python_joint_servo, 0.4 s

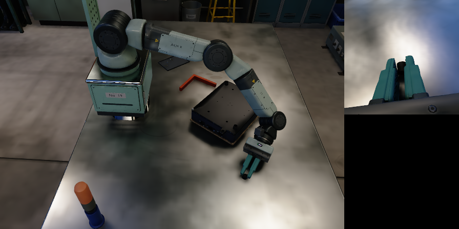R joints 3 94 -23 48 -38 74 -45, 487 -339 19, -45 -80 -40, -87 50 0, 14. Camera 266 -872 831, -5 70 -71, 100 7 -1
arm.servo_j([0.056, 1.635, -0.397, 0.837, -0.665, 1.294, -0.789])
arm.gripper.move(0.014)

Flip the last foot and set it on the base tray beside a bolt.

arm.servo_j([0.040, 1.549, -0.394, 0.951, -0.675, 1.248, -0.809])
arm.gripper.move(0.012)
